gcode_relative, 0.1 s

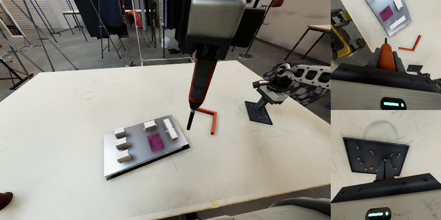R 463 -567 15, 0 0 -100, 100 -10 0, 2. L 291 -106 309, 0 0 -100, 82 -57 0, 34. Base. Head -8 46. Camera 120 -12 432, 69 -10 -72, -15 -99 0

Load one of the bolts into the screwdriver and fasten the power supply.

T1 G91 G1 X0.3 Y0.0 Z2.0 A0.0 B0.0 C0.0 S0.2
T2 G91 G1 X0.0 Y0.0 Z0.0 A0.0 B0.0 C0.0 S0.0
